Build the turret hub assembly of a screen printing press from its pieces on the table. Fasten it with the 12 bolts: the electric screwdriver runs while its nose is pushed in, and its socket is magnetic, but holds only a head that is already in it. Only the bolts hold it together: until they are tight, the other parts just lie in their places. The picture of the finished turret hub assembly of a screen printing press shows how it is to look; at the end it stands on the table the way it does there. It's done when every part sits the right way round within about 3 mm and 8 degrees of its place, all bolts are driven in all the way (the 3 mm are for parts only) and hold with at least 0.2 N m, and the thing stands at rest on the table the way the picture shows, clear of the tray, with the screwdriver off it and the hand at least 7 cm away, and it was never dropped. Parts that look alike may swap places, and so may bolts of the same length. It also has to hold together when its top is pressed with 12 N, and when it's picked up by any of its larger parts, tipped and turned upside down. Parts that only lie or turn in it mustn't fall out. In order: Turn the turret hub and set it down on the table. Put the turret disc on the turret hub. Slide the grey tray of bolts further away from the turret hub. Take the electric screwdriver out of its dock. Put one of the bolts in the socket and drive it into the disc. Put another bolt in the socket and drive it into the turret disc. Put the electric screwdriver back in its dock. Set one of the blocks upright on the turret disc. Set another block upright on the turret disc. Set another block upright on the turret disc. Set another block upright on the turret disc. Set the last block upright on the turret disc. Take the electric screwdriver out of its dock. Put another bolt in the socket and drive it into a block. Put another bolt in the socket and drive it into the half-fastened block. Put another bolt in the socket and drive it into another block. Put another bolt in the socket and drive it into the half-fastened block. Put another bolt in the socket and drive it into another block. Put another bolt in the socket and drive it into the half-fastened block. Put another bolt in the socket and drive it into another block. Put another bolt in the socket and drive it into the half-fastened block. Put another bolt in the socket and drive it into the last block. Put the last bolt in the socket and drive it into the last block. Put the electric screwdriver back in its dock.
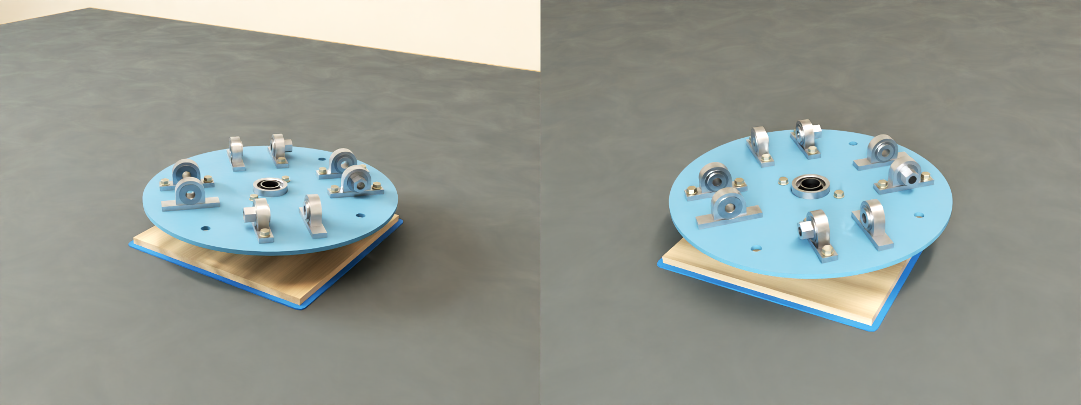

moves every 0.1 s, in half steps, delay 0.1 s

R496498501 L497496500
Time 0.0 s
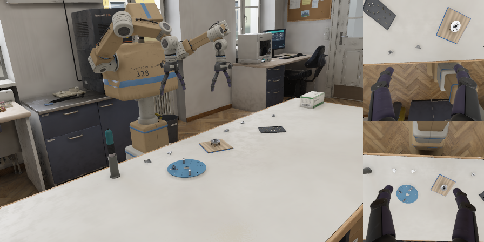C518 R484581624500600500577500564126t500426646i500574647e431496611 L552591673499600500424500435126t500575646i500426647e559512726

hold
L496498501
L496498501
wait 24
R497498500
R497504500e507518493 L496504501e503514494
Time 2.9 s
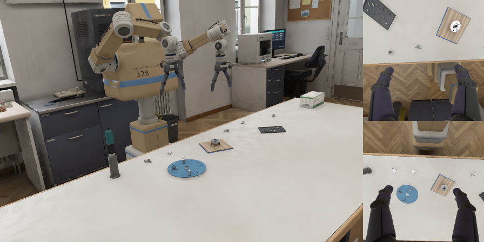C518 R484582624500600500577500564126t500426646i500574647e431496611 L552591673499600500424500435126t500575646i500426647e559512726

R497518500e510542485 L496518501e504530496
R497534500e512562483 L497534500e502542496
R497544500e510572485 L497542500e502548496
R496554501e512582486 L497552500e502558496
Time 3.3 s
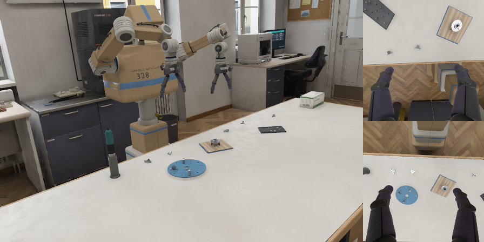C518 R484586624500600500577499564126t500426646i500574647e433504608 L552595673499600500424500435126t500575646i500426647e560517726

R496560501e510588488 L496560501e502564496
R496562501e509586492 L496560501e500566497
R496562501e506582497 L499560501e497566497
R497552500e498566504 L497550500e494558500
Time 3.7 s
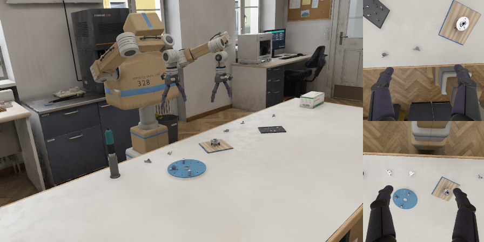C518 R484599624500600500577500564126t500426646i500574647e436522604 L552609673499600500424500435126t500575646i500426647e561530725

R496544501e495554507 L496544501e494552500
R496530501e494542508 L496530501e492540500
R496514501e494526511 L497512500e492522500
hold
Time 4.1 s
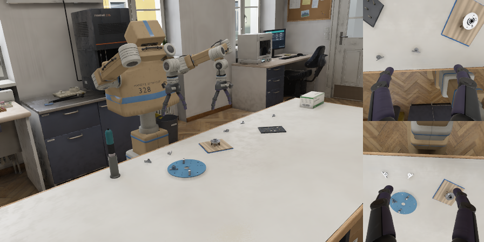C518 R484609624500600500577500564126t500426646i500574647e436532603 L552619673499600500424500435126t500575646i500426647e562540725

hold
hold
R497500500
hold
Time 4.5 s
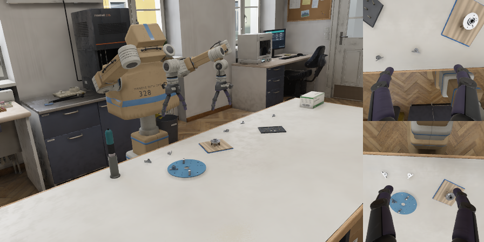C518 R484610624500600500577500564126t500426646i500574647e435533604 L552619673499600500424500435126t500575646i500426647e561541725

hold
L496498501
hold
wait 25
L493502490499492501500t500488500i500512500
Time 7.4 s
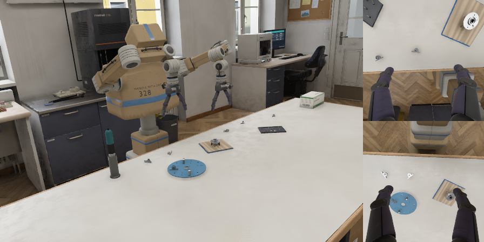C518 R484610624500600500577500564126t500426646i500574647e435533604 L552619673499600500424500435126t500575646i500426647e561541725

L487510471498476504500e488492475
L481518447497458508500t500489500i500511500e482486457
L477524428495442513500t500493499i500510499e481492444
L472532417497432514500t500494500i500511500
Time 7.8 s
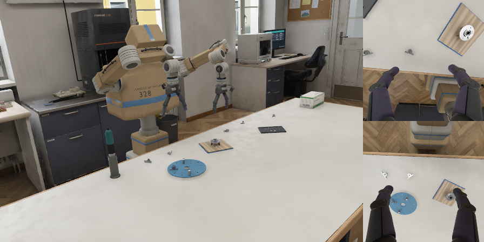C518 R484610624500600500577500564126t500426646i500574647e435534604 L549622665495600499441496419106t500561646i500439647e559540720

L471538413497428517500t500495500i500511500
L471538413498430518500t500494500i500512500
L469536414499428520500t500493500i500510500
L469532417502430520500t500492500i500505500
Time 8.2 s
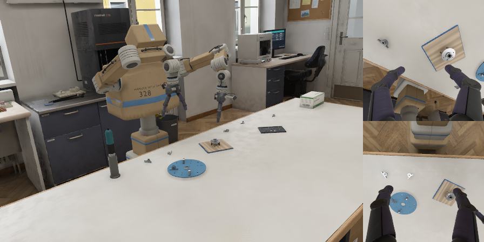C518 R484610624500600500577500564126t500426646i500574647e435533604 L544631646484598493490491401084t500554646i500453647e556546706

L472530422504436519500t500492500i500503500
L473528430505442517500t500496500i500501500
L477524442504450516500t500497500i500513499
L480524458502464511500t500486499i500529495
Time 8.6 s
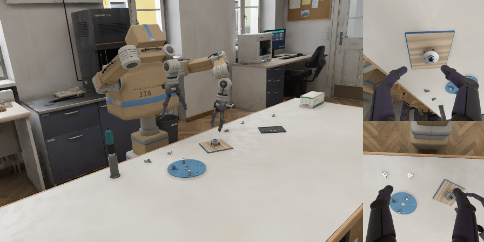C518 R484610624500600500577500564126t500426646i500574647e435533604 L539638630475596488536498407072t500546646i500457647e552555694

L487530474501478507500t500472495i500542487
L492528488500490503500t500501500i500489501
L497520497t500511501
L499512501
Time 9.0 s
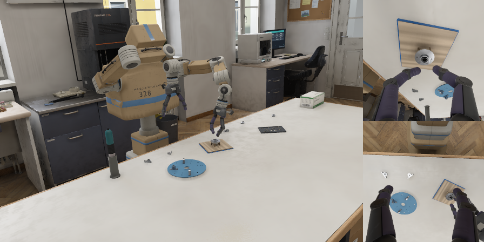C518 R484610624500600500577500564126t500426646i500574647e435533604 L537644625472595485549501413038t500533645i500478644e549562689

hold
Li500496500
hold
hold
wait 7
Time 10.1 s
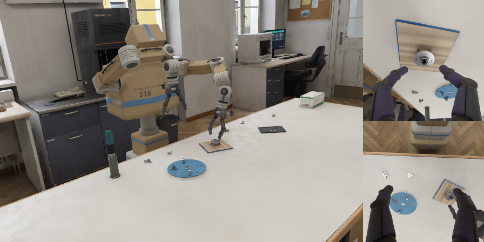C518 R484610624500600500577500564126t500426646i500574647e435533604 L537645625472595485549501413068t500542646i500458647e549563689

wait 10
L497500500
L497512500
L499528499
L499532499
L497528500
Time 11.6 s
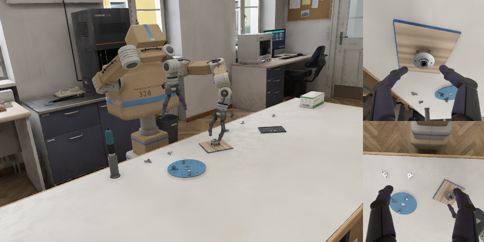C518 R484610624500600500577500564126t500426646i500574647e435533604 L537649624472595485549501413068t500542646i500458647e549565688

L496524501
L497522500
L497518500
L497514503
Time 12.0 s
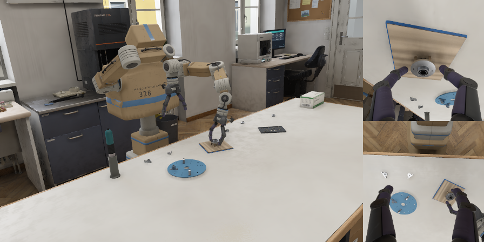C518 R484610624500600500577500564126t500426646i500574647e435533604 L537655624472595485549501413068t500542646i500458647e548569686

hold
hold
hold
hold
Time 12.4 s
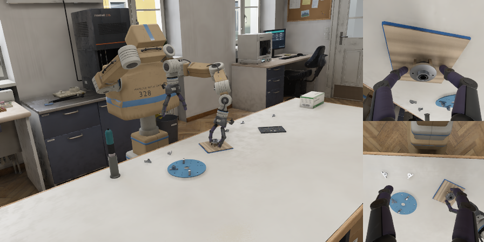C518 R484610624500600500577500564126t500426646i500574647e435533604 L537657624472595485549501413068t500542646i500458647e548570686

hold
Lt500495500i500505500
hold
Lt500495500i500505500
Lt500495500i500505500
Lt500495500i500505500
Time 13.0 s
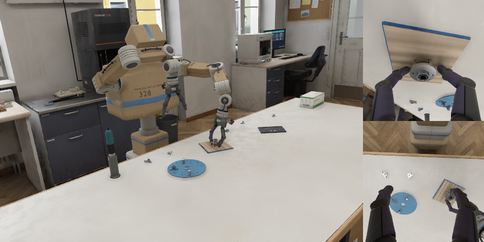C518 R484610624500600500577500564126t500426646i500574647e435533604 L537657624472595485549501413058t500537646i500463647e548570686

Lt500495500i500505500
Lt500495500i500505500
Lt500495500i500505500
Lt500495500i500505500
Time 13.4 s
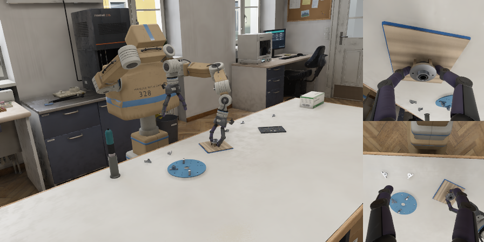C518 R484610624500600500577500564126t500426646i500574647e435533604 L537657624472595485549501413046t500531646i500469647e548570686

Lt500495500i500505500
L497498503t500501500i500505500
L497498503t500501500i500505500
Lt500496499i500504499
Lt500490498i500508498
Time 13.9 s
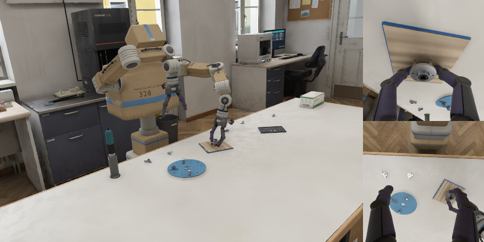C518 R484610624500600500577500564126t500426646i500574647e435533604 L537657624472595485549501413038t500529646i500474647e548570686

Lt500487497i500513496
Li500513496
Lt500488497i500514496
Lt500489497
hold
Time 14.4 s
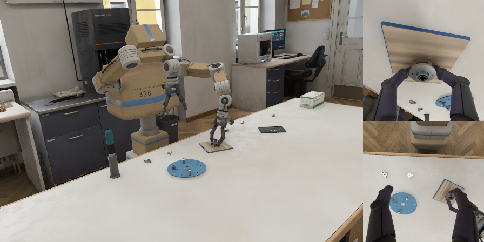C518 R484610624500600500577500564126t500426646i500574647e435533604 L537657624472595485549500413033t500526646i500476646e548570686

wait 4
L497494503
L496488504
L496480504500498500500
L494474505500490500500
L494476505500480500500
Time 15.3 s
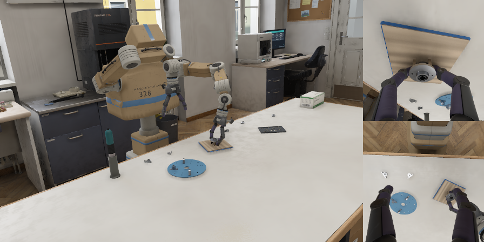C518 R484610624500600500577500564126t500426646i500574647e435533604 L537655624472595484551500414033t500526646i500476646e548569687

L491486508500472500500
L491494511500468500500
L492496512500468500500
L491494511500466500500
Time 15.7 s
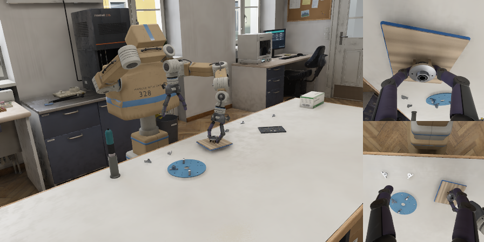C518 R484610624500600500577500564126t500426646i500574647e435533604 L536653626477595479568500427033t500526646i500476646e552570692

L490496510500466500500
L490496510500466500500e508504512
L491496511501466501500
L488496511501466501500
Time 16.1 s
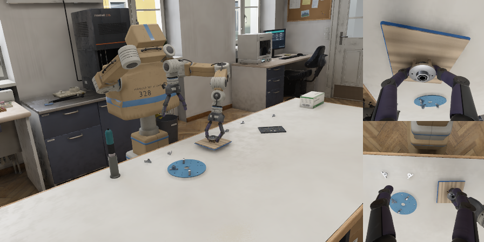C518 R484610624500600500577500564126t500426646i500574647e435533604 L534653628483595473585500447033t500526646i500476646e555571696

L488496511500466500500
L490496510500466500500
L490496510500466500500
L491498511500466500500
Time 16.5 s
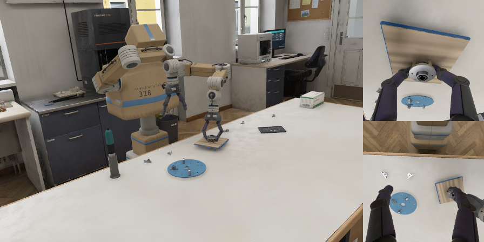C518 R484610624500600500577500564126t500426646i500574647e435533604 L533653630489595470595501470033t500526646i500476646e557573699

L491496511500466500500
L490498510500468500500
L491504508500476500500
L494510505501484499500
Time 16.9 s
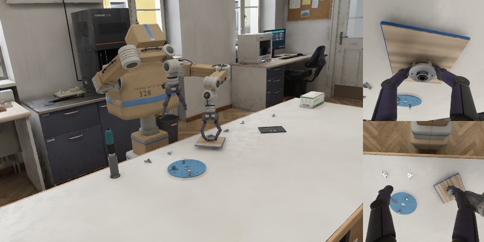C518 R484610624500600500577500564126t500426646i500574647e436533604 L531654632497595468600501494033t500526646i500476646e557574699

L496512504501492499500
L496510501
L497506500
L499504501
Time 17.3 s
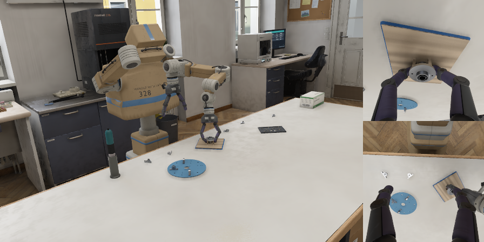C518 R484610624500600500577500564126t500426646i500574647e436533604 L531657632499595469600501500033t500526646i500476646e556576698

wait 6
L499500501t500493499i500509498
L497498503t500498500i500502500
Lt500502500i500499500
Lt500504500i500496500
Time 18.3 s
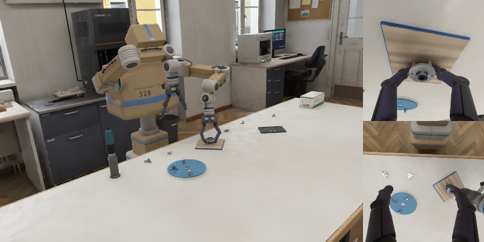C518 R484610624500600500577500564126t500426646i500574647e436533604 L531657633499595469600500499033t500525646i500476646e556577698

Lt500507500i500493500
L499496501t500518500i500481500
L499492501t500520500i500479500
L499476499i500481500
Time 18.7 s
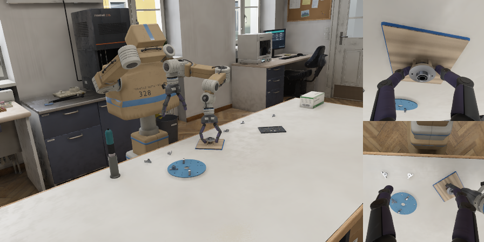C518 R484610624500600500577500564126t500426646i500574647e436533604 L531657633499595469600501499057t500538646i500464646e556577698

L499458499t500502500i500495500e501472499
L497450500t500497500i500503500
L497452500t500496500
L497458500
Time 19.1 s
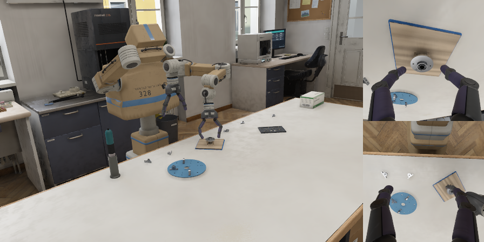C518 R484610624500600500577500564126t500426646i500574647e436533604 L531649633499595469600501499072t500544646i500455646e556572698

L497468500
L497476500e499480499
L497484503
hold
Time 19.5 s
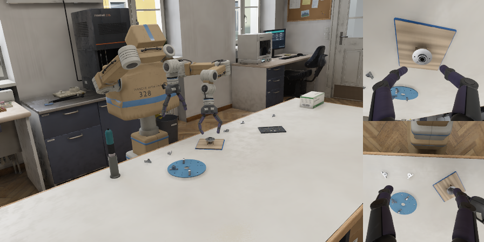C518 R484610624500600500577500564126t500426646i500574647e435534604 L531643632499595469600501499069t500543646i500457646e556567698

hold
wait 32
R496500498t500504500i500496500
R495506483500494497500t500512500i500488500e490496490
R493516463499486496500t500512500e478492479
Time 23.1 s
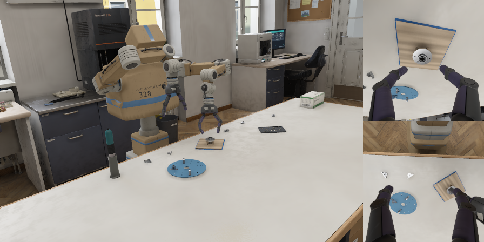C518 R484610624500600500577500564126t500427646i500573647e435534604 L531643633499595469600501499069t500543646i500457646e556566698

R491526440499478493500t500510499i500490499e469498469
R490534425499474490500t500507500i500489500
R490538416498472489500t500505500i500489500
R489538412498470489500t500505500i500488500
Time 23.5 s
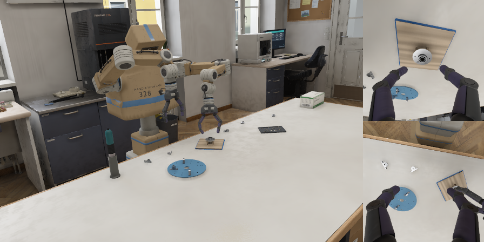C518 R483616612505600500566497575100t500441646i500558647e429534598 L531643633499595469600501499069t500543646i500457646e556566698

R489540412496468490500t500506500i500489500
R492540412495470488500t500507500i500488500
R491538410495470488500t500508500i500488500 L499496501
R489536409493470490500t500508500i500488500e470522473
